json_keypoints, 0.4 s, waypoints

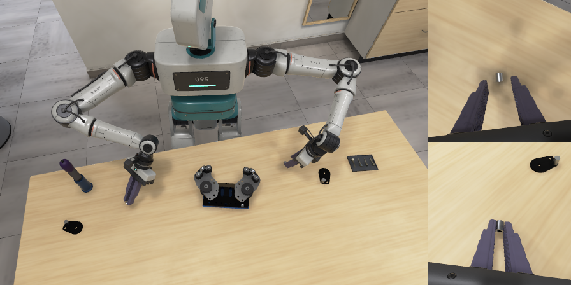R 463 -310 50, 52 -42 -74, -70 -71 -9, 14. L 314 367 47, -24 -25 -94, -72 70 0, 39. Base. Camera 892 23 1114, -54 1 -84, 4 100 -1
{"right": {"points": [400.3, -259.5, 139.1, 474.5, -297.6, 51.2, 450.9, -321.7, 48.2]}, "left": {"points": [342.4, 396.8, 159.9, 292.2, 387.7, 47.3, 334.9, 346.4, 47.3]}, "base": [0.0, 0.0, 0.000]}

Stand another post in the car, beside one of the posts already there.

{"right": {"points": [396.0, -188.3, 193.7, 464.7, -199.0, 95.4, 449.0, -208.7, 87.6]}, "left": {"points": [342.4, 396.9, 159.9, 292.2, 387.8, 47.2, 334.9, 346.5, 47.2]}, "base": [0.1, 0.0, 0.000]}
